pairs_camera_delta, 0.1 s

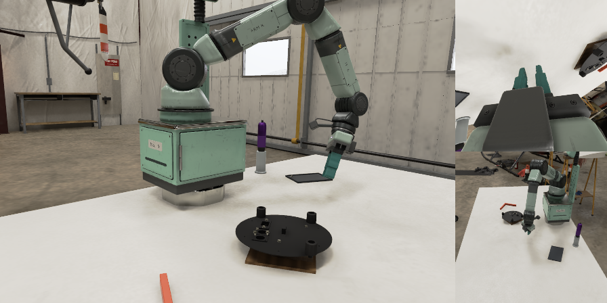R 301 67 980, -34 94 -10, -9 -14 -99, 21. Camera 1091, 2 -98 -19

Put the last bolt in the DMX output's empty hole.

position x=+4 y=-4 z=+35 rotation rx=+1.3 ry=-7.5 rz=+2.1
